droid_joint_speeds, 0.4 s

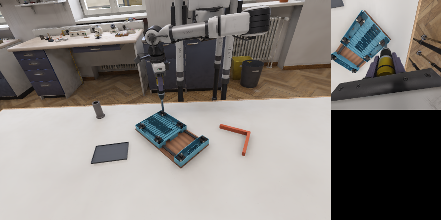R joints -24 103 88 126 78 84 -26, 535 -250 187, 0 0 -100, -97 -24 0, 33. Torso joints 634. Base. Camera 1264 -155 573, -81 -9 -58, -5 100 -8

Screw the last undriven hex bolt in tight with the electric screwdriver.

[-0.01, 0.05, 0.04, 0.01, -0.01, -0.07, -1.06, 1.00, 0.005, 0.000, 0.000, 0.000]
